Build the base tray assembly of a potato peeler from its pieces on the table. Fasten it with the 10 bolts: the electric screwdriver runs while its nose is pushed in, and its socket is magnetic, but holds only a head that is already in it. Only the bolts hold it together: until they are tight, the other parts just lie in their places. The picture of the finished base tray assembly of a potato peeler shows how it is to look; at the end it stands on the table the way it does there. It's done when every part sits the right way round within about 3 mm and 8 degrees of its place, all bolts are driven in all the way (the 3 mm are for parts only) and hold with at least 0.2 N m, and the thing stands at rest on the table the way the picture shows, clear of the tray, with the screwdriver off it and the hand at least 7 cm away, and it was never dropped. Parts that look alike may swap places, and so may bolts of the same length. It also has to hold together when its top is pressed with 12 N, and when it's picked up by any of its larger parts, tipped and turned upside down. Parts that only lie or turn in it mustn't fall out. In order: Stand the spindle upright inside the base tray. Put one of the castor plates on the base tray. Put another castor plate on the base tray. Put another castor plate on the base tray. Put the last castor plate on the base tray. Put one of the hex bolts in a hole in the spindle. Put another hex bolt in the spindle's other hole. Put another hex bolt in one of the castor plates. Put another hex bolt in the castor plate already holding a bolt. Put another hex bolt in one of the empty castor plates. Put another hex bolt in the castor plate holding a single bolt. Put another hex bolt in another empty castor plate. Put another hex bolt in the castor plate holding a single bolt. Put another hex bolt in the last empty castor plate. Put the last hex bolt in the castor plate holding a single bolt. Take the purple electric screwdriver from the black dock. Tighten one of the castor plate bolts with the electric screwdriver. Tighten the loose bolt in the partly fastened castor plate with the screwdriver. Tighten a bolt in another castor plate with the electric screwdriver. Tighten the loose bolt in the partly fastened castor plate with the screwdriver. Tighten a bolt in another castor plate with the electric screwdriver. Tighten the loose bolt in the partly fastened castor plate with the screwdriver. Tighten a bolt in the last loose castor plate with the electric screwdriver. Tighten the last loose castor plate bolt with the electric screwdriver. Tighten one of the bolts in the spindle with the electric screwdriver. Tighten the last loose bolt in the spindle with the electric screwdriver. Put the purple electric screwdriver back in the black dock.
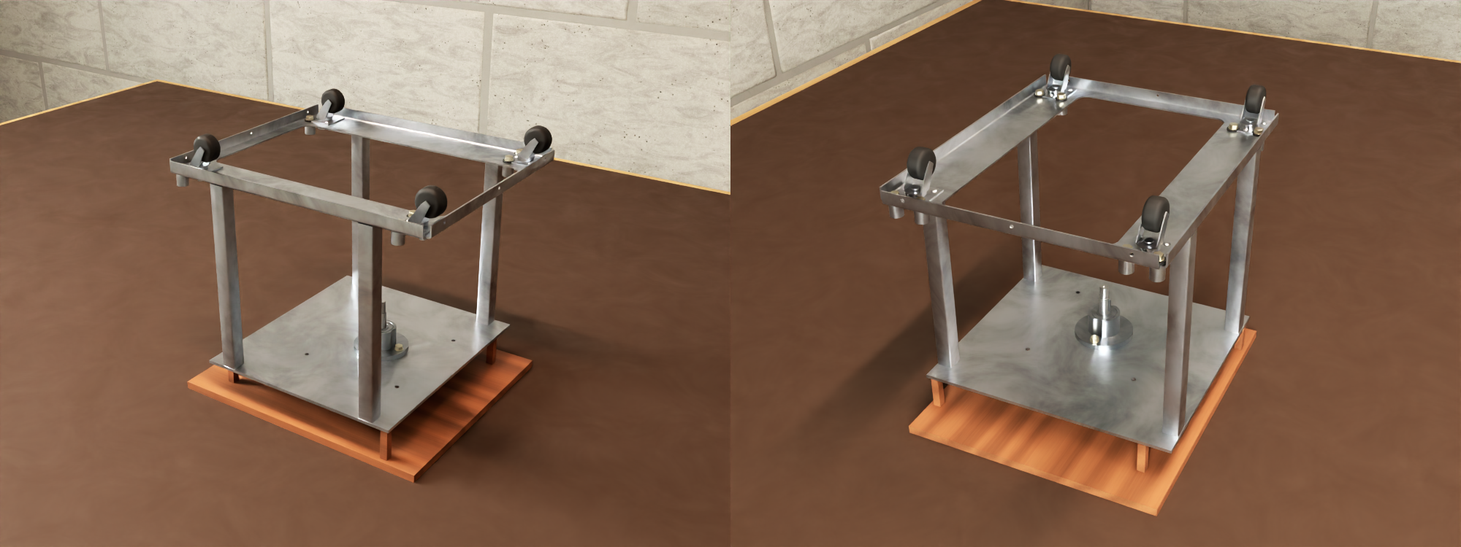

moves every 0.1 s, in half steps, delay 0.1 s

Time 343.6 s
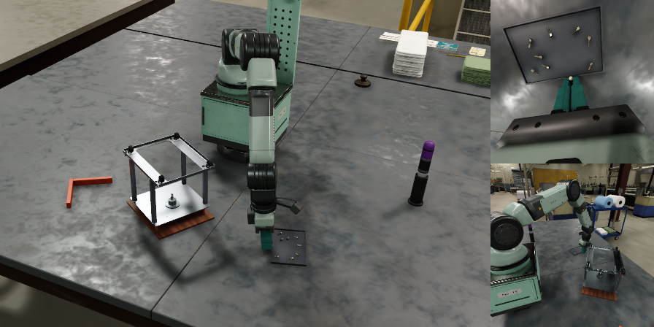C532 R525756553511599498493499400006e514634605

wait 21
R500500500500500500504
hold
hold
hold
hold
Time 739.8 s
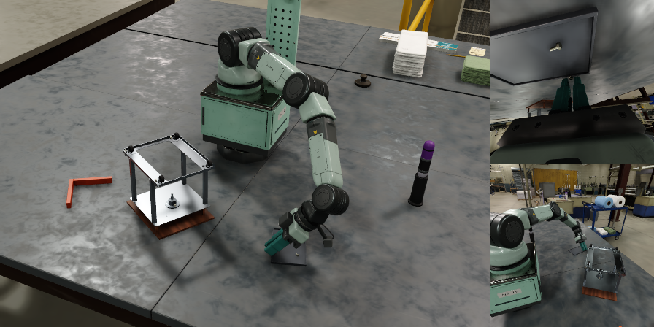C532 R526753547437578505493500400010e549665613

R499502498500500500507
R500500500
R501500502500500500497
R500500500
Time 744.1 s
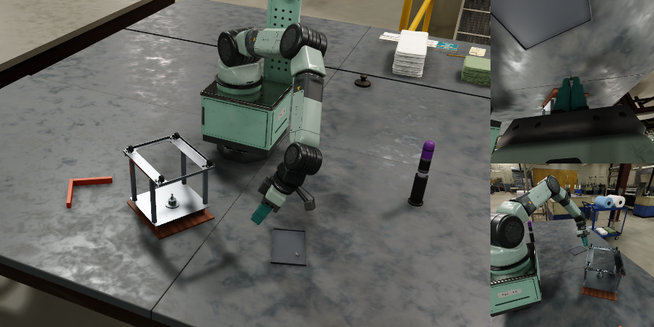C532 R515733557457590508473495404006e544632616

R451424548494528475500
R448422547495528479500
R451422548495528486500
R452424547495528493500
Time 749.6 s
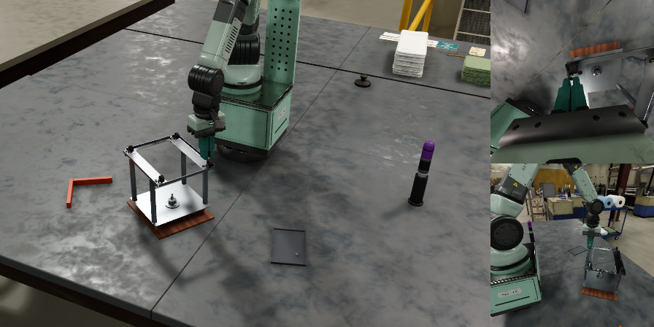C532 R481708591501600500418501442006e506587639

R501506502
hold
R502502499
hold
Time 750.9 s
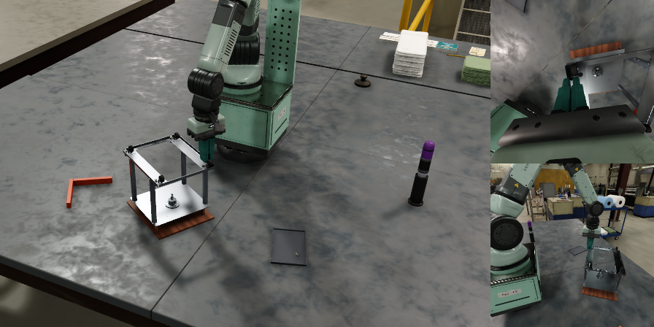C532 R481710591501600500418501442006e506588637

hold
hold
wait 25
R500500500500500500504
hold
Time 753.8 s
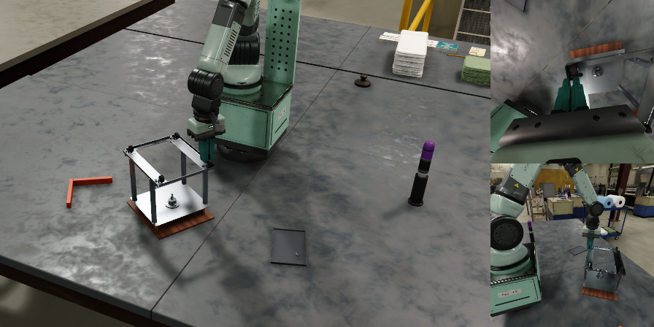C532 R481710591501600501418501442006e506589637

hold
hold
hold
hold
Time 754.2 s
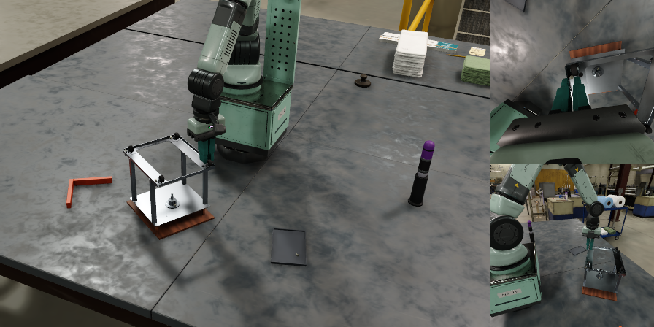C532 R481710591501600501418501442010e506589637

hold
hold
hold
hold
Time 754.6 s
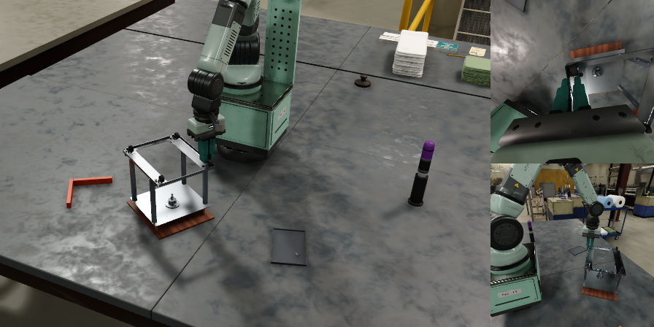C532 R481710591501600501418501442010e506589637

hold
hold
hold
hold
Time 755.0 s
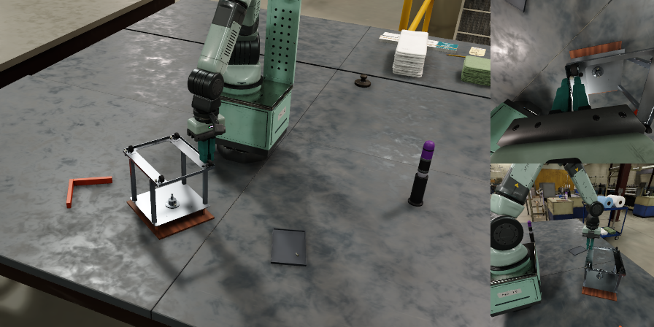C532 R481710591501600501418501442010e506589637

hold
hold
hold
hold
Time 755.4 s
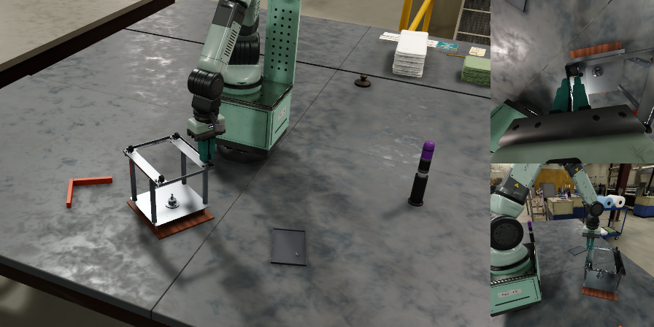C532 R481710591501600501418501442010e506589637

hold
hold
hold
hold
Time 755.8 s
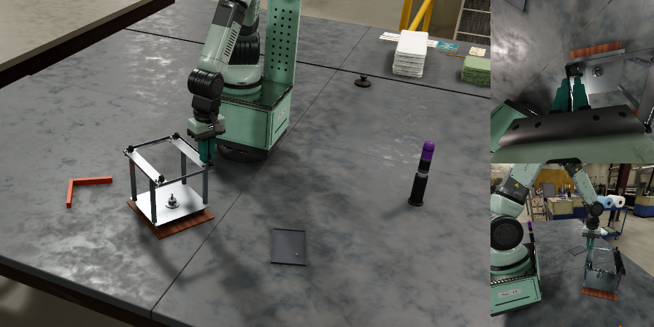C532 R481710591501600501418501442010e506589637

hold
hold
hold
hold
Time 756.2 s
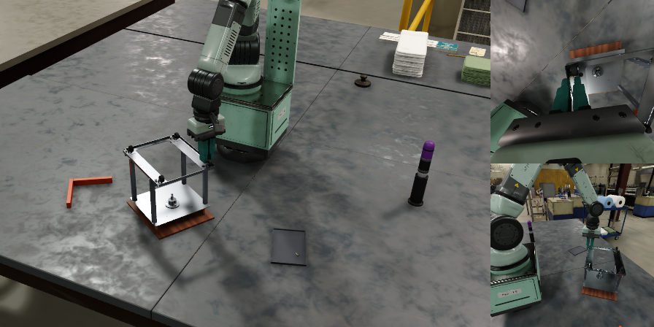C532 R481710591501600501418501442010e506589637

hold
hold
hold
hold
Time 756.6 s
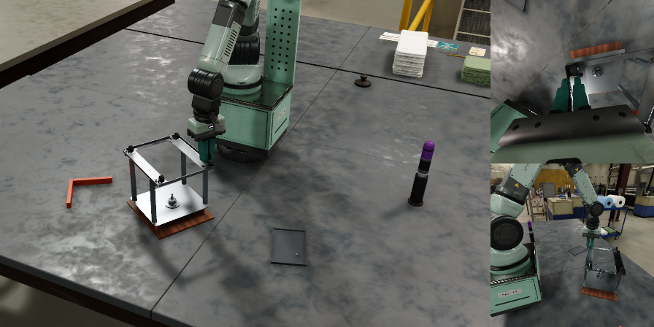C532 R481710591501600501418501442010e506589637

hold
hold
hold
hold
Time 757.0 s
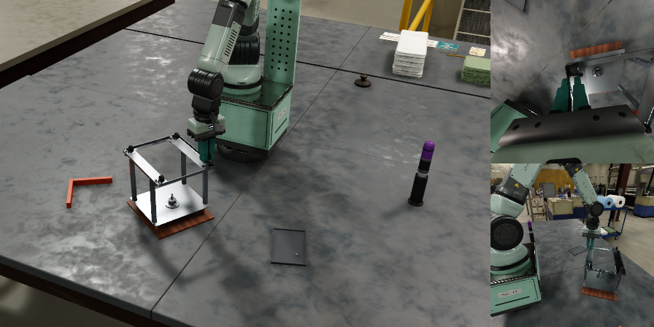C532 R481710591501600501418501442010e506589637

hold
hold
hold
hold
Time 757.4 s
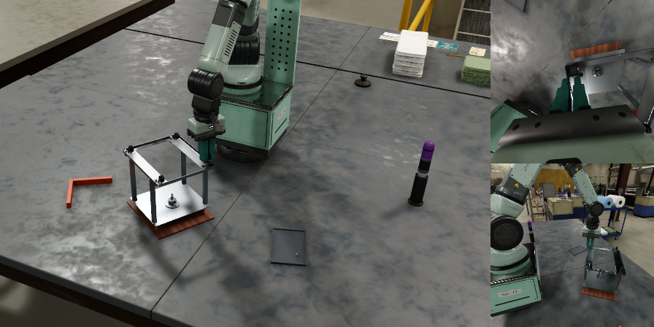C532 R481710591501600501418501442010e506589637

hold
hold
hold
hold
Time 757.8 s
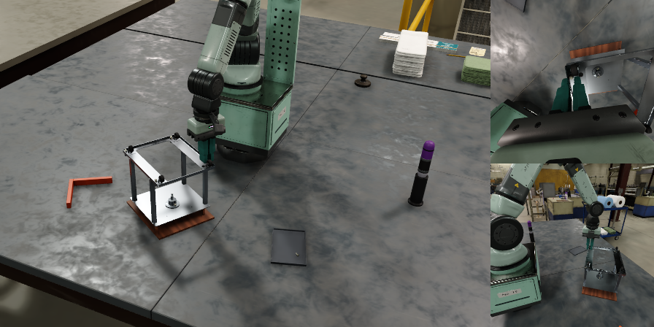C532 R481710591501600501418501442010e506589637

hold
hold
hold
hold
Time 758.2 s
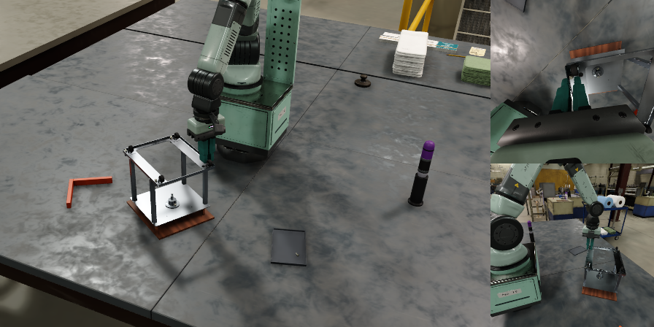C532 R481710591501600501418501442010e506589637

hold
hold
hold
hold
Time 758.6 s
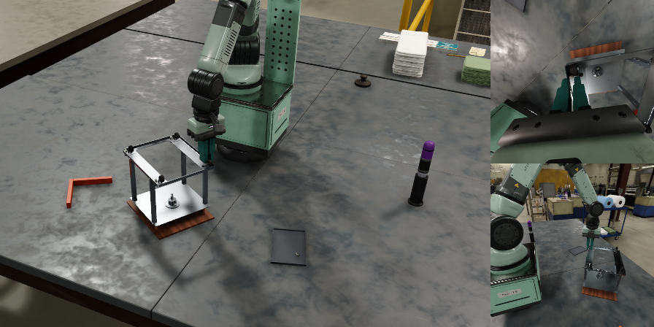C532 R481710591501600501418501442010e506589637

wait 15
R500494500
R500486500
R500472500
R500456500
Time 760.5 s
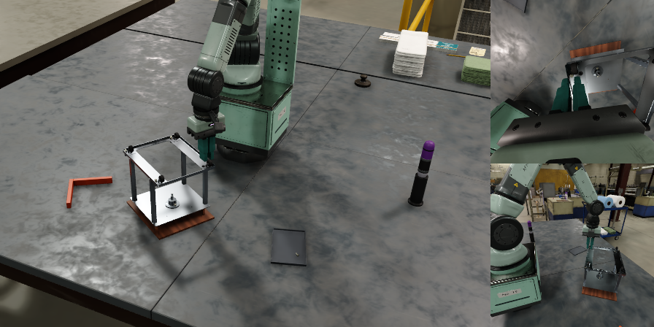C532 R481709591501600501418501442010e506588638

R502440499
R503428498500496500500
R513434491497484500500
R523458484494470499500
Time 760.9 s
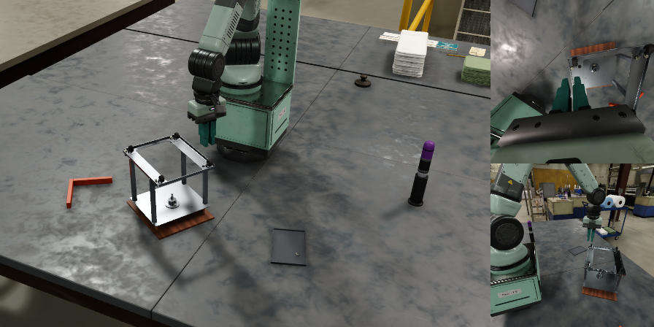C532 R482695591501600500420501440010e507583646

R541492471492450499500
R554522462487434499500
R563546455486422500500
R567558452484416502500
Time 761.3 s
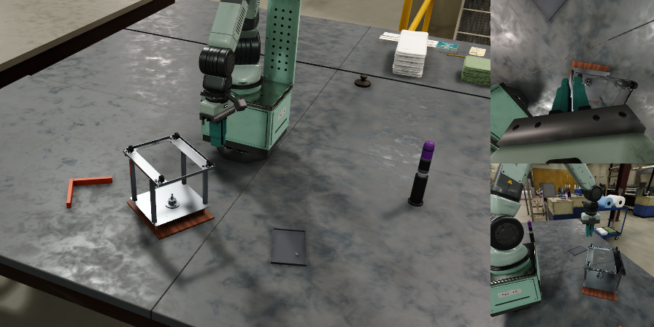C532 R489693585503600495443497418010e507582648

R567562452481416504500
R568566451479416505500
R568568451480418507500
R564566452479420508500
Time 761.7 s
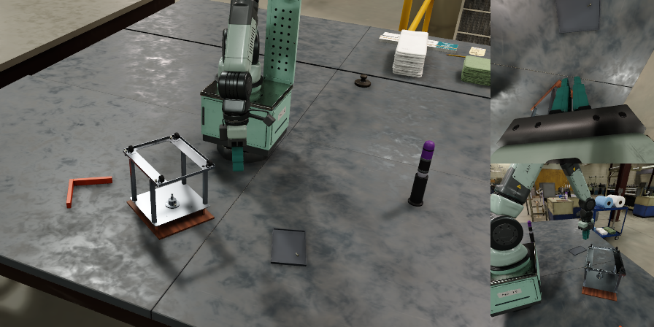C532 R505708574507598484508483402010e506588638

R566568451477420512500
R563566450476420515500
R564566452477420516500
R562564453476422517500
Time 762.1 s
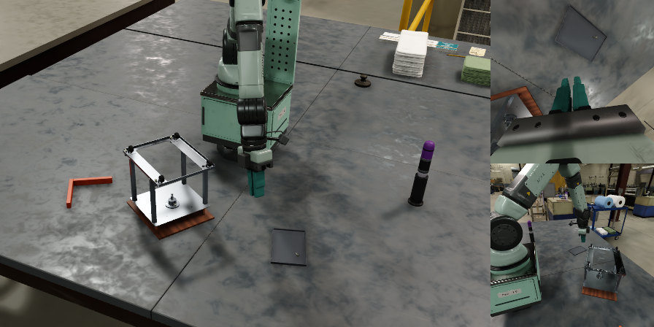C532 R518722564511596474563473427010e505597627

R565564453474424519500
R566564455474424521500
R566566455473424524500
R567566452473424527500
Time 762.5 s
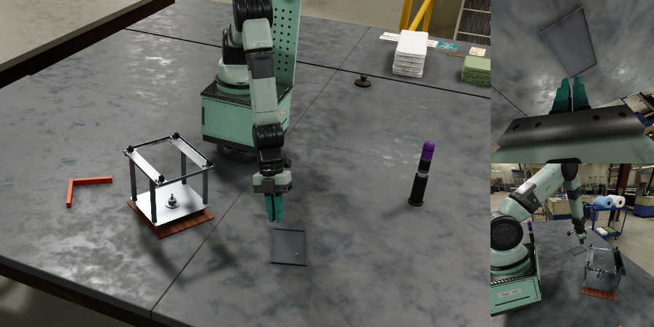C532 R530734555514593465592475470010e509610616

R562562456474430526500
R554556462477440524500
R541544471481454518500
R529528479487470512500
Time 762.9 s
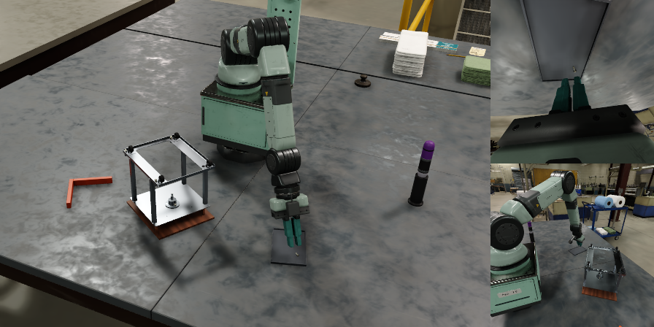C532 R545749545518588456596494528010e520625610

R513514488493484507500
R507504495497494502500
R500500500
hold
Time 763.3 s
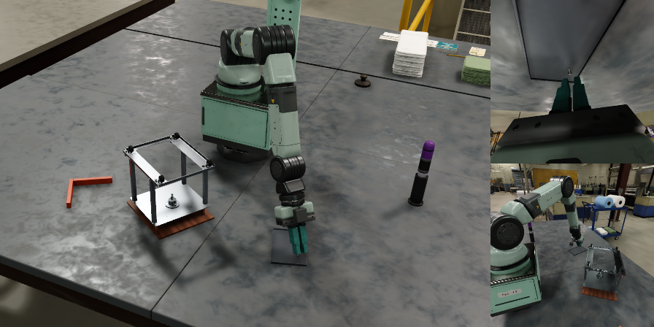C532 R548751543519587454592500538010e524630609

hold
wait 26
R500502500
R498506501498502501500
R497510500
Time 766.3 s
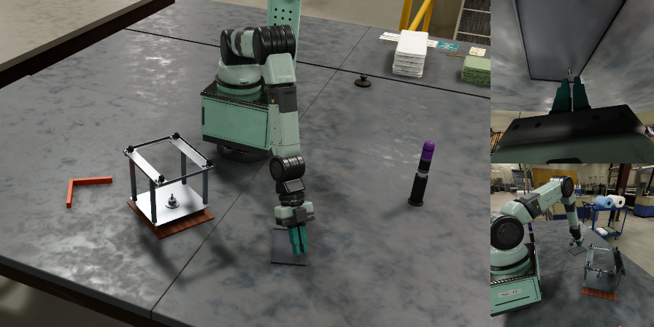C532 R547752543519587454593500538010e524630609

R500512500
R499510498
R500506500
R500504500
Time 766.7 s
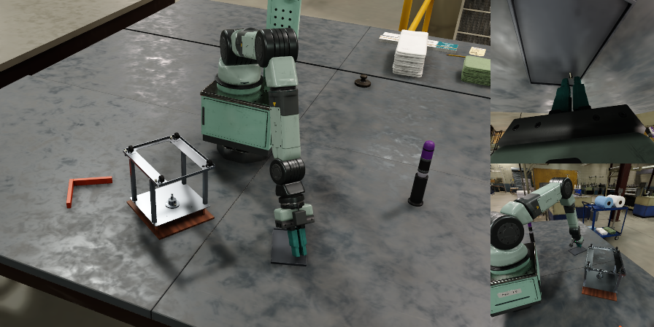C532 R547754543518586453593500537010e526631608

hold
R500502500
hold
R500502500500500500497
R500500500500500500507
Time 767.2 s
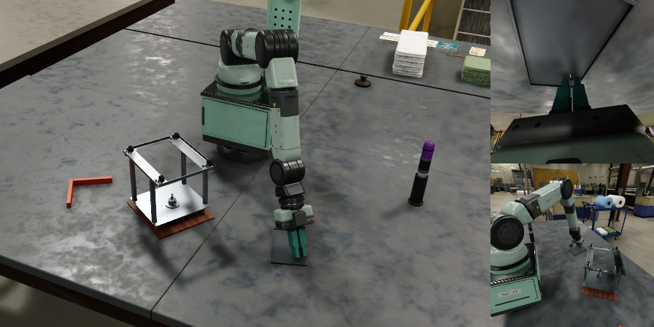C532 R547754543518586453593500537010e526632608

hold
R500500500500500500497
hold
hold
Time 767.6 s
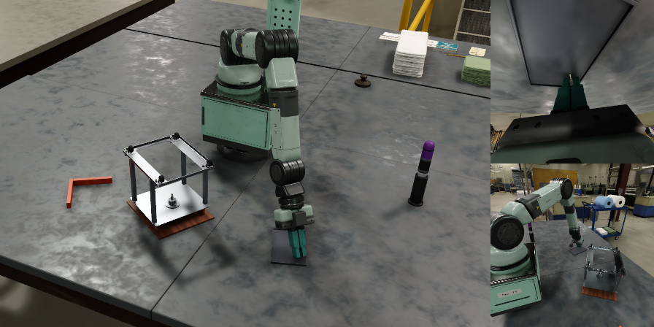C532 R547754543518586453593500537006e526632608

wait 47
R500498500501500502500
R500494500501498502500
R502488499503494505500
R502484499508484514500
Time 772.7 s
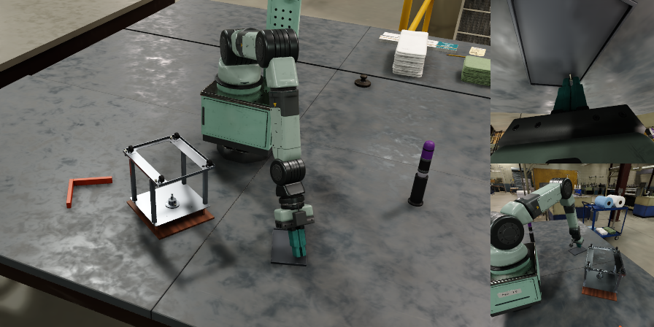C532 R547754543518587454593501537006e526631608

R503486500512470521500
R502492503517452524500
R502496503521438519500
R502500503519428506500
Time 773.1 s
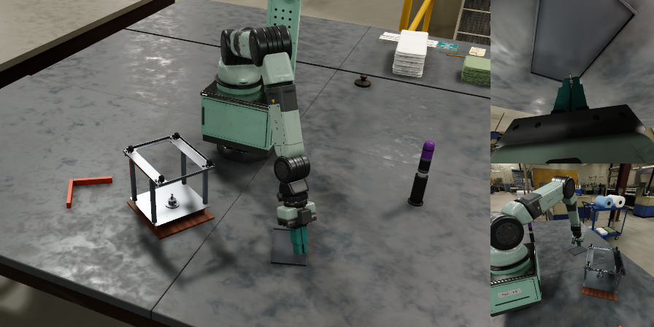C532 R548751543515593465582508557006e519631607

R500500503513424491500
R499502506505424477500
R501502504498434470500
R500506503492450471500
